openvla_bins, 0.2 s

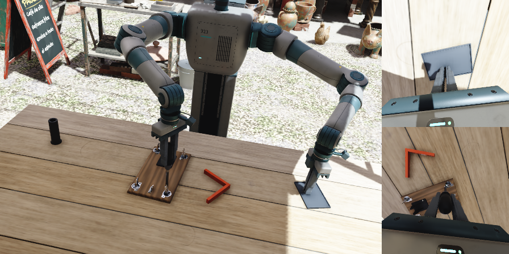R -82 117 1310, -7 84 53, -68 35 -65, 33. L 468 254 1450, -13 84 53, 5 54 -84, 6. Base. Camera 982, 8 -84 -54

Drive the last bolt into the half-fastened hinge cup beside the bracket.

129 129 128 128 128 128 45 132 128 128 128 128 128 13 128 128 128
